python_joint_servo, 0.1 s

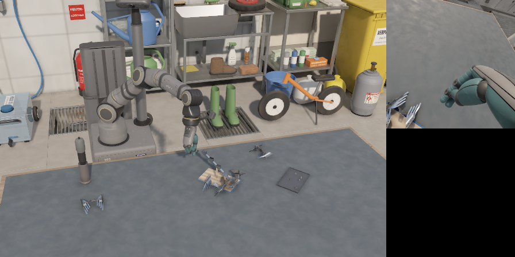R joints -62 39 -46 62 14 76 79, 506 286 958, -9 38 -92, 61 -71 -35, 0, tips 12 54 96, 17 32 101, 4 32 100. Torso joints 430. Base. Camera 1739 -74 1843, -82 23 -52, 26 96 1
arm.servo_j([-1.081, 0.679, -0.808, 1.076, 0.238, 1.334, 1.371])
arm.gripper.move(0.000)
arm.move_thumb(0.012, 0.054, 0.096)
arm.move_index(0.017, 0.032, 0.101)
arm.move_middle(0.004, 0.032, 0.100)
torso.move(0.430)
base.move(0.000, 0.000, 0.000)

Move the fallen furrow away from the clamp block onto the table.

arm.servo_j([-1.030, 0.699, -0.806, 1.064, 0.308, 1.421, 1.505])
arm.move_thumb(0.017, 0.070, 0.084)
arm.move_index(0.015, 0.017, 0.090)
arm.move_middle(0.004, 0.029, 0.098)
